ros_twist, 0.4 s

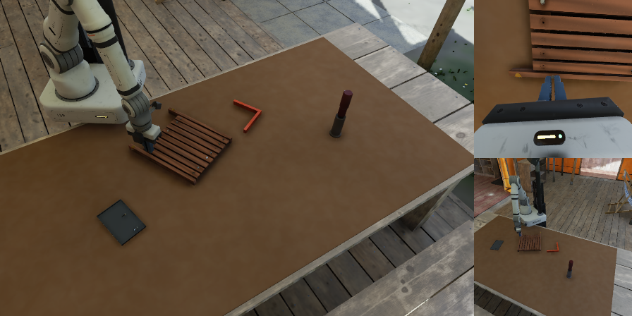R 291 312 826, -1 0 -100, 38 93 0, 6. Base. Camera 1133 662 1849, -62 -2 -78, -4 100 1

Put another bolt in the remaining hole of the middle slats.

twist: {linear: {x: -0.153, y: 0.049, z: 0.014}, angular: {x: 0.21, y: 0.58, z: 0.24}}
gripper: {position: 0.000}
cmd_vel: {linear: {x: 0.000, y: 0.000}, angular: {z: 0.000}}
